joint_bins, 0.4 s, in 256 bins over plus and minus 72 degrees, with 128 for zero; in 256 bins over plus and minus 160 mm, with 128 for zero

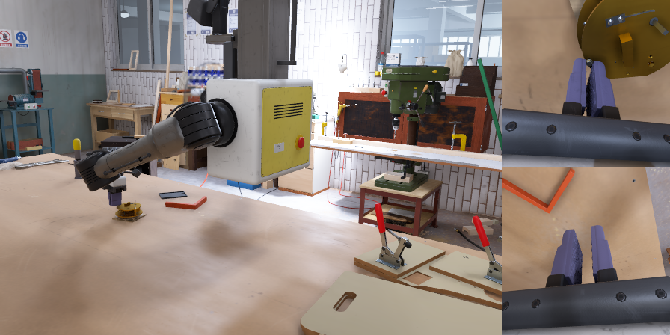R joints 73 58 -64 106 89 -105 66, 489 -331 261, -8 3 -100, -35 -94 0, 14. L joints 64 15 -74 67 63 -88 126, 612 73 61, 1 1 -100, -97 23 -1, 6. Torso joints 314. Base. Camera -724 1059 557, 57 -79 -22, -81 -59 1

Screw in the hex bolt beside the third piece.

128 128 128 128 128 128 128 39 131 127 124 125 132 131 96 6 129 128 128 128
